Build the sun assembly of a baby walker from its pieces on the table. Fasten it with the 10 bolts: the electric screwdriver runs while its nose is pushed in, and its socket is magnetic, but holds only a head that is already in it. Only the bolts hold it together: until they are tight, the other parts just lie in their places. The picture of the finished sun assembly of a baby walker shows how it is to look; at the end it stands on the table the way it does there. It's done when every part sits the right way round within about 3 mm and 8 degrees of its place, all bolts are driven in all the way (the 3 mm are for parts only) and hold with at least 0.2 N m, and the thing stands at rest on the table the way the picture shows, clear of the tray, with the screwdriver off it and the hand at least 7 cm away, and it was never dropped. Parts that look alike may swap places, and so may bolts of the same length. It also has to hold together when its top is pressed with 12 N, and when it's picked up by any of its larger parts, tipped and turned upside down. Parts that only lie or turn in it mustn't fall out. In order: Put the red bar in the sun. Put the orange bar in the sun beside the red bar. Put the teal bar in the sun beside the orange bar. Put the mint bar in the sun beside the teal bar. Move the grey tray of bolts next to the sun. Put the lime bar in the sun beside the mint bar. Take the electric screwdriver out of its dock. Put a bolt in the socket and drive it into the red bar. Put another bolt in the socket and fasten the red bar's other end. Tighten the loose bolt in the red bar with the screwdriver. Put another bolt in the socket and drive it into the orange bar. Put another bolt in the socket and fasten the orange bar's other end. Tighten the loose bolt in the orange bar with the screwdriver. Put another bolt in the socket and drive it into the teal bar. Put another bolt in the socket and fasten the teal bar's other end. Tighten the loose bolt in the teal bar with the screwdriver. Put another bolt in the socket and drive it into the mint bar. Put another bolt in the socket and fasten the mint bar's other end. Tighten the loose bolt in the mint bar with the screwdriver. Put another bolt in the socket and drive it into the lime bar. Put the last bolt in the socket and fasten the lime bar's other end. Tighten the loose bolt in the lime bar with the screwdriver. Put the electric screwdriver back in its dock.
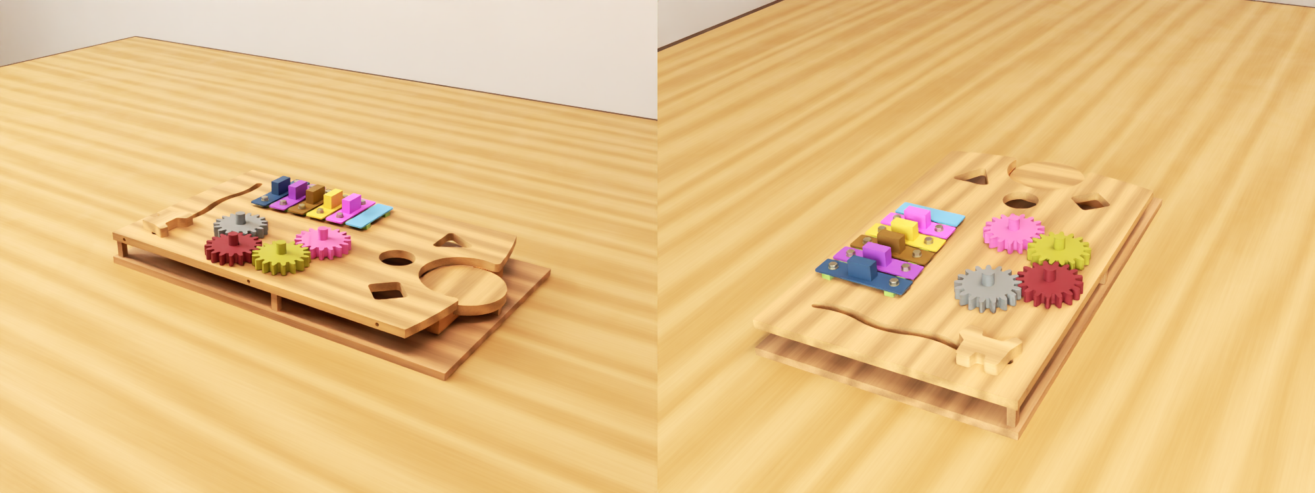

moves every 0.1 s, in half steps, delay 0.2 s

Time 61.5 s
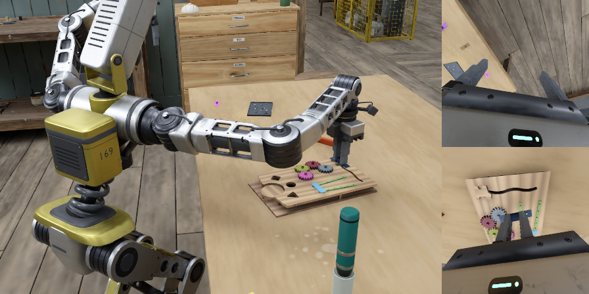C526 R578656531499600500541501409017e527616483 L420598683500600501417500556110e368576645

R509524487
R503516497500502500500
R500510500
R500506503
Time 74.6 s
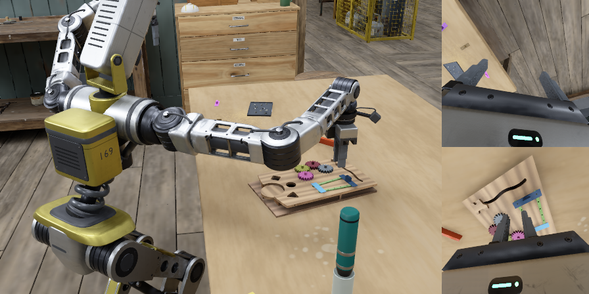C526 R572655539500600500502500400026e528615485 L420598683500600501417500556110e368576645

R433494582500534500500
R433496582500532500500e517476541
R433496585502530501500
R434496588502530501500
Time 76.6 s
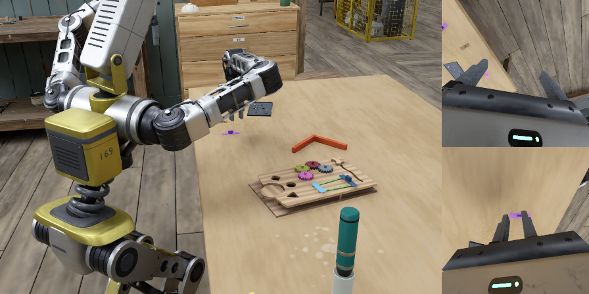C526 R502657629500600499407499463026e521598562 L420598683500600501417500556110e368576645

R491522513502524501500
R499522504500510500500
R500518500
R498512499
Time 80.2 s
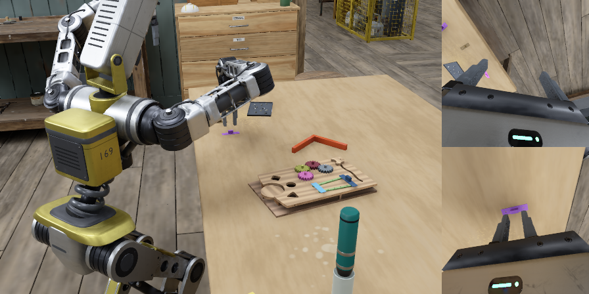C526 R499665634500600500401500484026e519601566 L420598683500600501417500556110e368576645

R503526500
R503520500
R500512500
R500506500
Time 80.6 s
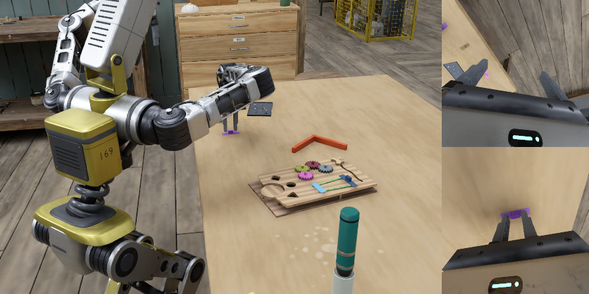C526 R499671634500600500401500484026e520604566 L420598683500600501417500556110e368576645

hold
R503502500
R500502500
R500502500
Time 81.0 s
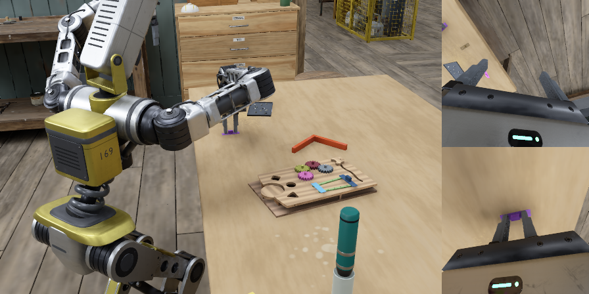C526 R499672634500600500401500484026e520604566 L420598683500600501417500556110e368576645

R500502500
R500500500500500500487
R500500500
hold
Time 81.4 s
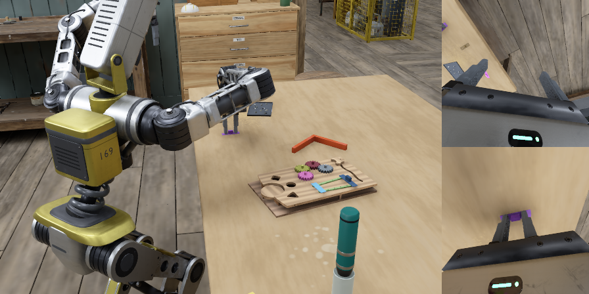C526 R499672634500600500401500484024e520605566 L420598683500600501417500556110e368576645

hold
hold
R500500500500500500495
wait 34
R500494500
R500480500
R501464498500504500500
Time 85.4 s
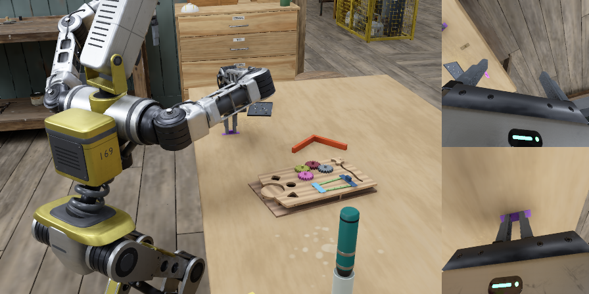C526 R499671634500600500401500484017e520604566 L421598683500600501417500556110e368576645

R509456489500516500500
R519454472500528500500
R534456450500534500500
R547460432499534502500
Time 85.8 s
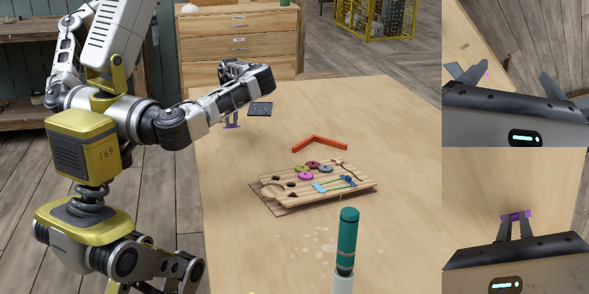C526 R501663631500600500400500495017e521600562 L420598683500600501417500556110e368576645

R553466421499532502500e534476418
R557472417498530499500
R558476415498528499500
R558480415499524502500
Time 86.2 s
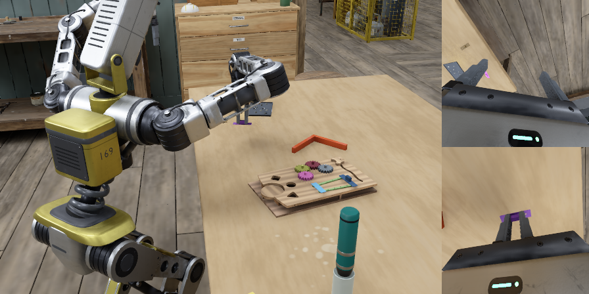C526 R514654612500600500403500523017e529595544 L420598683500600501417500556110e368576645

R558484415499522502500
R560486417498522499500
R561488415498522499500
R560490417498522499500
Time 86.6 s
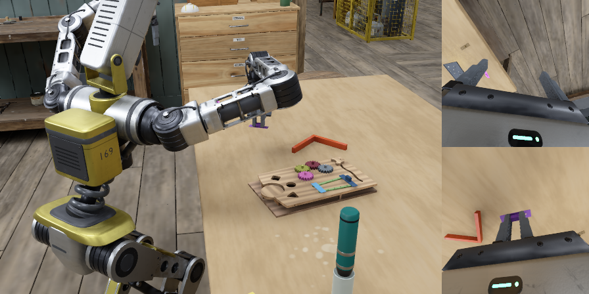C526 R526651596500600500407499538017e534597524 L420598683500600501417500556110e368576645

R561492418500522500500e498516421
R561494418499522502500
R561494418497522500500
R563496416498520499500
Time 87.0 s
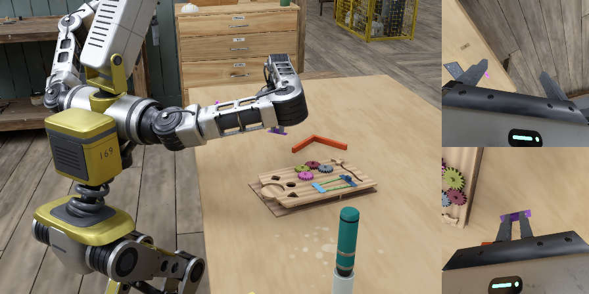C526 R539649577499600500415499553017e534601506 L420598683500600501417500556110e368575645

R561496415500520500500
R562498414500522500500
R562502414498524499500
R561506412498526499500
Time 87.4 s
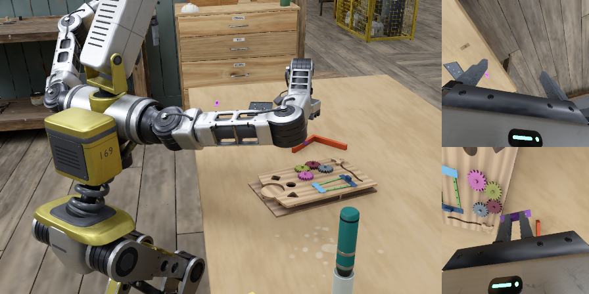C526 R553649559499600500425499566017e531609492 L420598683500600501417500556110e368575645

R559510414498526499500
R557514414498528499500
R556520418498532499500
R550526427500534500500
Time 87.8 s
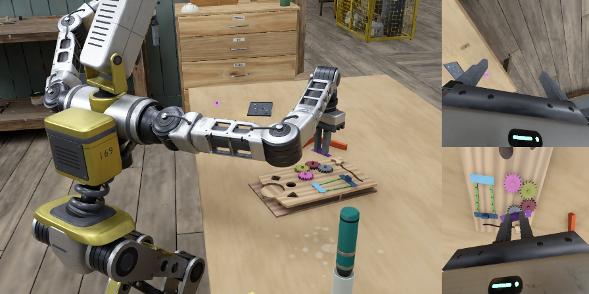C526 R566651539500600500440500580017e526615483 L420598683500600501417500556110e368575645

R537532445500536500500
R523534464498532499500
R510530485498518499500e495514493
R503522497
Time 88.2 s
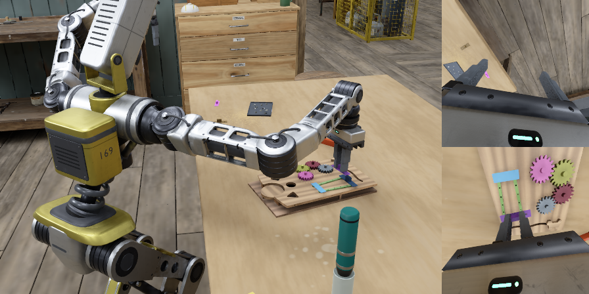C526 R575657527499600500463500593017e524619479 L421598683500600501417500556110e368575645

R502514501500502500500
R500506503
R499504502
R499504502
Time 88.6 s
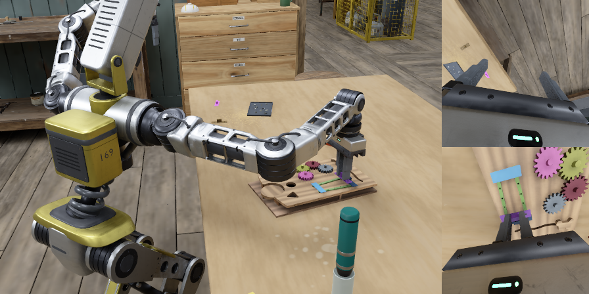C526 R575661526499600500466500594017e524620478 L420598683500600501417500556110e368576645

hold
hold
hold
hold
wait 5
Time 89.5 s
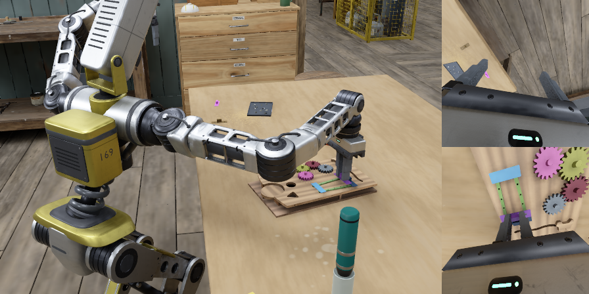C526 R575661527500600500465500594017e524620478 L420598683500600501417500556110e368576645

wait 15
R500502500
R498510499
R498514499
R498512499
R500506500
R503504500
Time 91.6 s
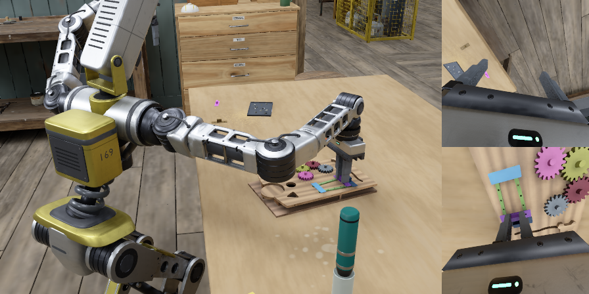C526 R575664526499600500465500594017e523620478 L420598683500600501417500556110e368576645

hold
R500502500
hold
hold
hold
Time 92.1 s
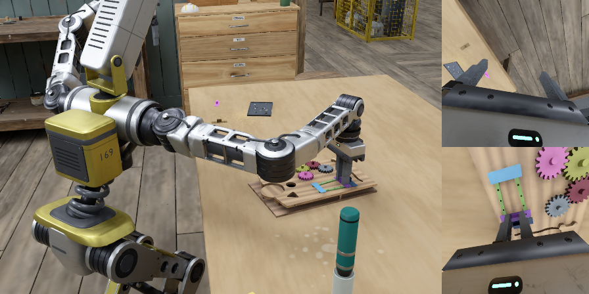C526 R575664526500600500465500594017e523620478 L420598683500600501417500556110e368576645

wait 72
R500502500500500500514
R500502500500500500509
hold
hold
hold
